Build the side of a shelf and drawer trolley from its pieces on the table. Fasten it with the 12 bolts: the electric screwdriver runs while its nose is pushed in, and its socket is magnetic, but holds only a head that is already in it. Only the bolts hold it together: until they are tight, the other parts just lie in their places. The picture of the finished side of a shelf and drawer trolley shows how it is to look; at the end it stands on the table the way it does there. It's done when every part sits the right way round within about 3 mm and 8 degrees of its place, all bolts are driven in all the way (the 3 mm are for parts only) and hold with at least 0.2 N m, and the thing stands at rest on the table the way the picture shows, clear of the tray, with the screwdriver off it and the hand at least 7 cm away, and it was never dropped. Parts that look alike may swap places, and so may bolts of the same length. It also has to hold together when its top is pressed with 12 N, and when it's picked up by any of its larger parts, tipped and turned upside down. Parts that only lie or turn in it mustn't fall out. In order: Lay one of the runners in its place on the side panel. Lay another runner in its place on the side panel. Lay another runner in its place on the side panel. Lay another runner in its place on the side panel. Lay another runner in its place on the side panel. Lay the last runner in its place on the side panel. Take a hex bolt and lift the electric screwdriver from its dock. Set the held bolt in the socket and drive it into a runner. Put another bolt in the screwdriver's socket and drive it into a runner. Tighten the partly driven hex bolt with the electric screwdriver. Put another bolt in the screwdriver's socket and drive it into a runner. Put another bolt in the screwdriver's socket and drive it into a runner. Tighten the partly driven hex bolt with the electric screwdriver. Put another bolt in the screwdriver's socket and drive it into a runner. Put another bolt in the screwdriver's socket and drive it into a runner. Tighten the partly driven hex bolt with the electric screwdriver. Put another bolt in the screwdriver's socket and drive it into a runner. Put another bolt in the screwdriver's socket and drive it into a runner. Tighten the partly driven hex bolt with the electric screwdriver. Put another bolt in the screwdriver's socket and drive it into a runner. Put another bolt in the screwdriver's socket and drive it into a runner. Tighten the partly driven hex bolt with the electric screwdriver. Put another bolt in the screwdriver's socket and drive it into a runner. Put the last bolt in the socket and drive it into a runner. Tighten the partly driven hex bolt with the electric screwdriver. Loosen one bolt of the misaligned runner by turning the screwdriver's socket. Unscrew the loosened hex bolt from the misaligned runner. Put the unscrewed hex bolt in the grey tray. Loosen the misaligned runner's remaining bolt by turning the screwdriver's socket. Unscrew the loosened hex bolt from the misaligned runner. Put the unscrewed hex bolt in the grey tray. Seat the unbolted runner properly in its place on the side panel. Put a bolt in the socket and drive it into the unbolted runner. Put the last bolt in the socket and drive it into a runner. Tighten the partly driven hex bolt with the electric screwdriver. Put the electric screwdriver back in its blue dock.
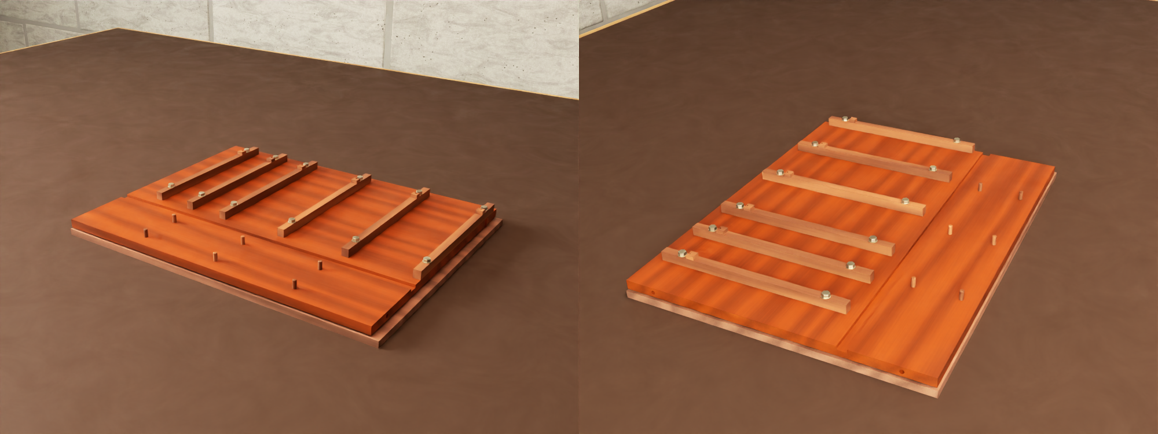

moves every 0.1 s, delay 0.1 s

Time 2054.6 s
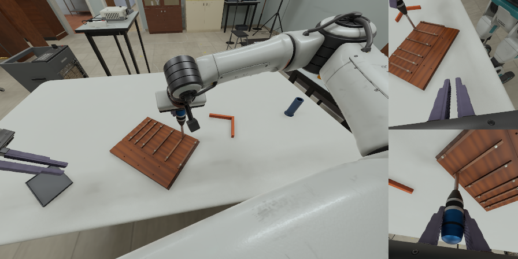C550 R486592343485582555403500474037e567527324 L399598286564576512508508401011e370548205 E480550

hold
R500501500
hold
hold
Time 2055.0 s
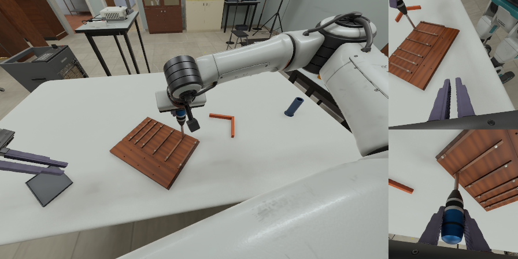C550 R486592343485582555403500474037e567527324 L399598286564576512508508401011e370548205 E480550

hold
R500502500
R500503500
R500505500
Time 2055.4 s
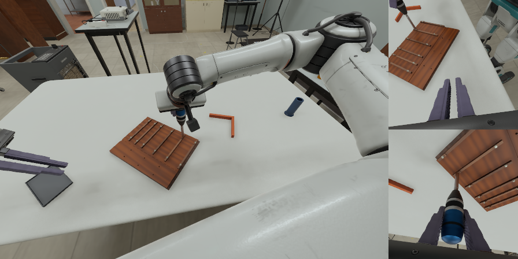C550 R486593343485582555403500474037e567527324 L399598286564576512508508401011e370548205 E480550

R500506500
R500506500
R500506500
R500505501
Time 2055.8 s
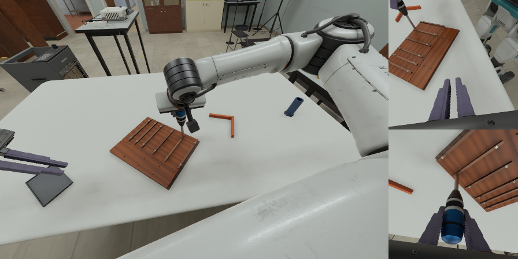C550 R486594343485582555403500474037e566527324 L399598286564576512508508401011e370548205 E480550

hold
hold
hold
R501505501
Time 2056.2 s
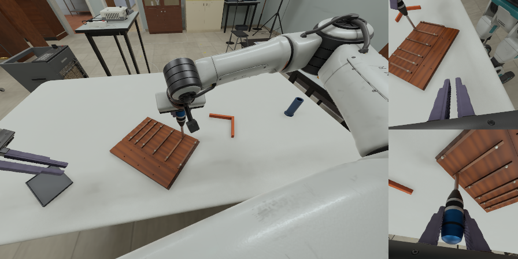C550 R486594343485583555403500474037e566527324 L399598286564576512508508401011e370548205 E480550

hold
R500504501
R500505501499501499500
hold
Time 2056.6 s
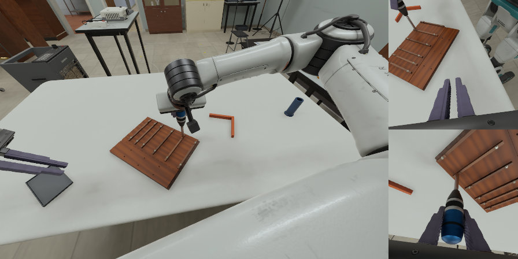C550 R486594343485583554403500474037e567528324 L399598286564576512508508401011e370548205 E480550

R501504501
hold
hold
hold
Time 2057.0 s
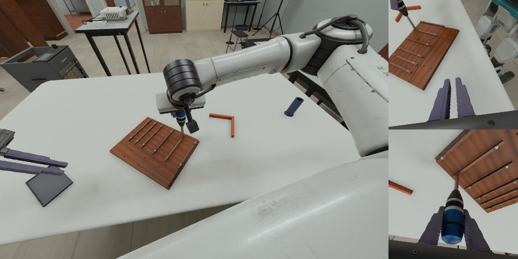C550 R486594343486583554403500474037e566528324 L399598286564576512508508401011e370548205 E480550

hold
hold
hold
hold
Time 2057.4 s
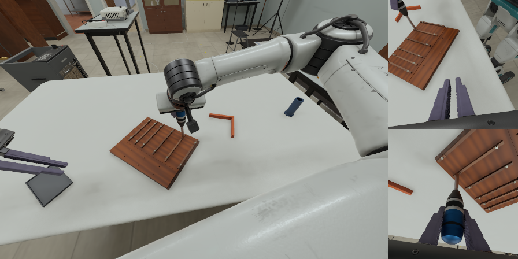C550 R486594343485583554403500474037e566528324 L399598286564576512508508401011e370548205 E480550

hold
hold
hold
hold
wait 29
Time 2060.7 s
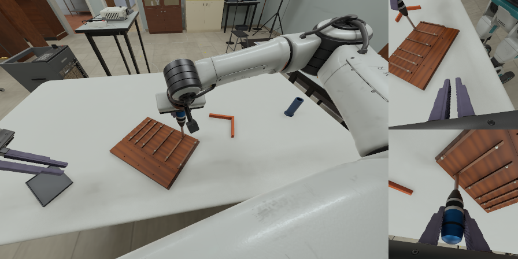C550 R486594343486583554403500474037e566528324 L399598286564576512508508401011e370548205 E480550

hold
hold
hold
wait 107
R503503501499500501500
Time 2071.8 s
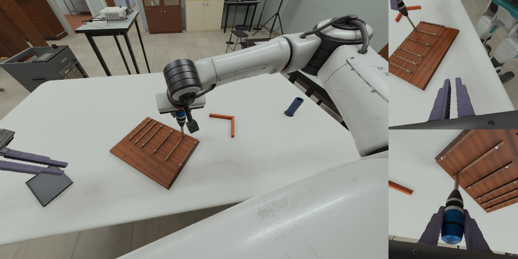C550 R486594343486583554403500474037e566528324 L399598286564576512508508401011e370548205 E480550

R507501502498500506500
R512500503497500510500
R514502505496500513500
R515505505495500514500
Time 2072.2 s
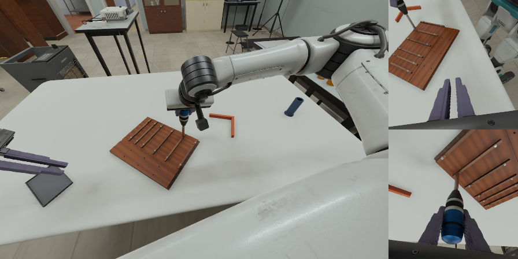C550 R489594344476582551404488474037e575529323 L399598286564576512508508401011e370548205 E480550

R515504505495500514500
R514503504496501513500
R511502504496501511500
R507499503497500508500
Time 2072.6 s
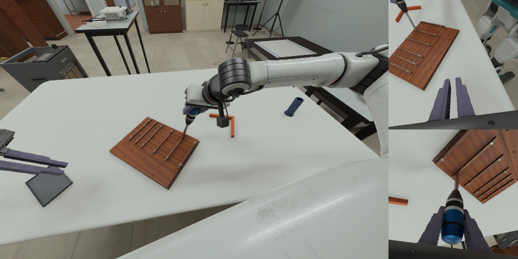C550 R495595346459579546409467476037e595535316 L399598286564576512508508401011e370548205 E480550

R503491501
R506486503500501501500
R518488510500505499500
R532492517499507498500
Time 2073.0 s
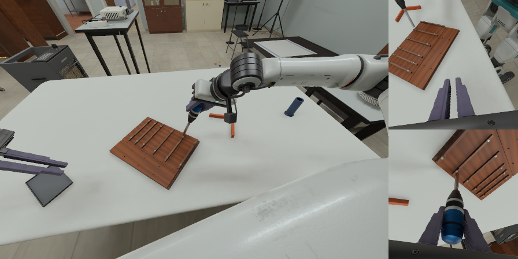C550 R499592348456578544410462478037e602536313 L399598286564576512508508401011e370548205 E480550

R541491522499509497500
R545489524499511496500
R546489523499511496500e516494485
R546490522499511496500
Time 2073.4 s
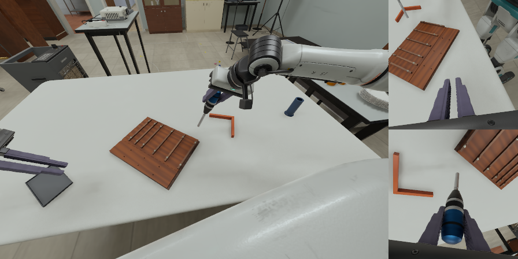C550 R516588357467581549406466492037e609535307 L399598286564576512508508401011e370548205 E480550

R546490522499511496500
R545490522500511496500
R545490522500511496500
R546489521499511496500
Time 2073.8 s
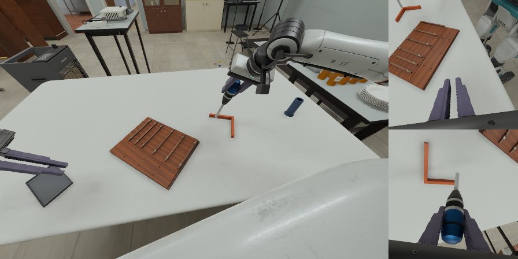C550 R537585368480583552404472508037e615534301 L399598286564576512508508401011e370548205 E480550

R547488518499511496500
R549488514499512495500
R550489509499512495500
R551489504499512496500
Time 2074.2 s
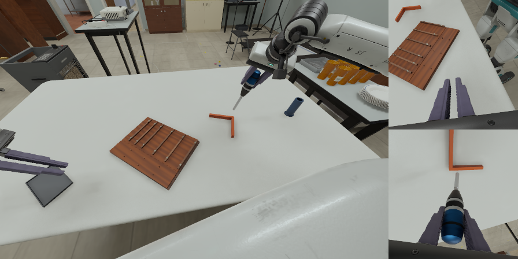C550 R558580376495585553406479526037e619534297 L399598286564576512508508401011e370548205 E480550

R552489500499512496500
R552489499499512495500
R552489501499512495500
R551488503499513495500
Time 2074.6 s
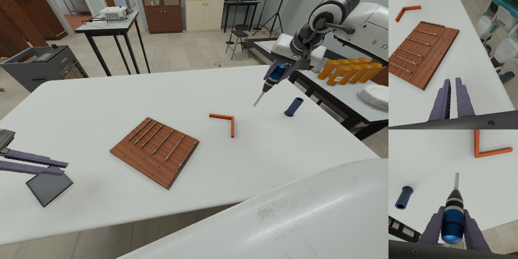C550 R581575377510585551411485542037e623534292 L399598286564576512508508401011e370548205 E480550

R551488505499513495500
R550488507499512496500
R549489509499511496500
R549490511499511495500e497494504
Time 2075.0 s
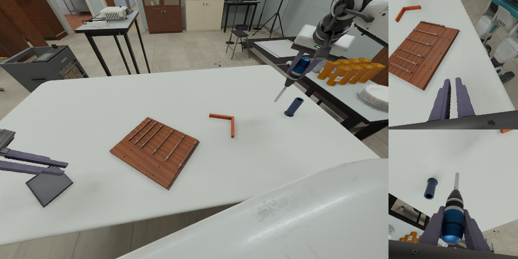C550 R604571380525585546420492559037e624534290 L399598286564576512508508401011e370548205 E480550

R548488513499512495500
R546487514500512495500
R545489513500511495500
R539495510500509496500
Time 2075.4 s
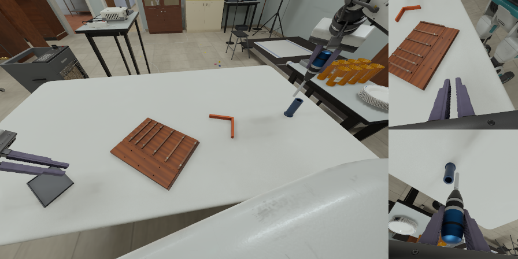C550 R625567386538584538431498573037e621533294 L399599286564576512508508401011e370548205 E480550

R525507507500506497500
R513516504
R504518503
R500514501
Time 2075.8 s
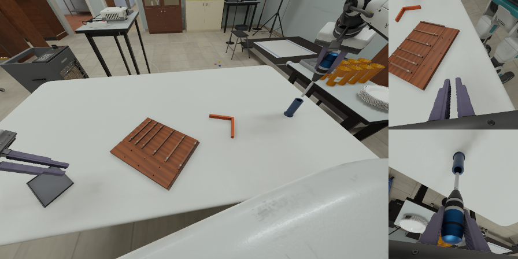C550 R635571389544583535437500578037e619533296 L399599286564576512508508401011e370548205 E480550

R498506500
hold
hold
hold
R500499500
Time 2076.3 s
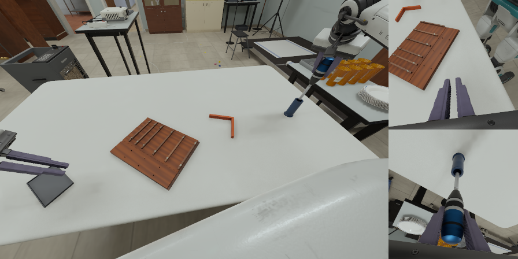C550 R635574389544583535437500577037e620534296 L399599286564576512508508401011e370548205 E480550

hold
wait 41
R500500499500501500500
R500506499
R500513499
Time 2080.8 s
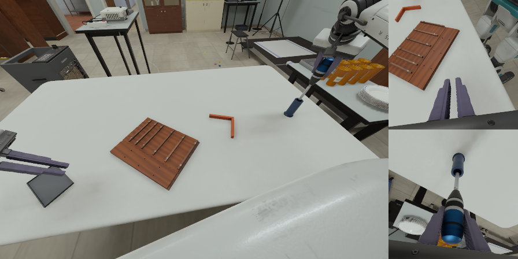C550 R635575389544583535437500578037e620534296 L399599286564576512508508401011e370548205 E480550

R500520500
R500525500
R499527500
R499527500
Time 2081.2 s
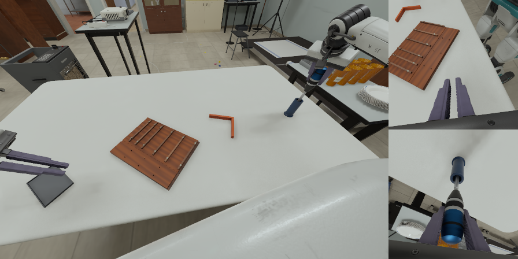C550 R635585389544583535438500578037e621536295 L399599286564576512508508401011e370548205 E480550

R499525499
R500521498
R500514499
R499509500
